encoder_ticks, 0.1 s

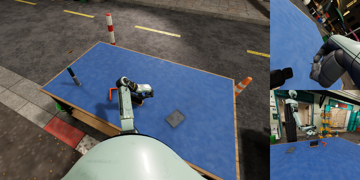R joints -3 21 86 -55 -103 59, 597 -156 133, -22 -30 -93, 25 -94 24, 0, tips 22 45 128, 25 68 131, 8 52 87, -13 48 77. Torso joints 673. Base. Camera 104 -7 886, 61 -6 -79, -10 -100 0
2017,2287,3023,1418,871,2714,0,22,45,128,25,68,131,8,52,87,-13,48,77,673,0,0,2048

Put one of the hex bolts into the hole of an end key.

2003,2291,3008,1404,890,2633,0,22,46,128,24,66,130,8,52,87,-13,48,77,673,0,0,2048
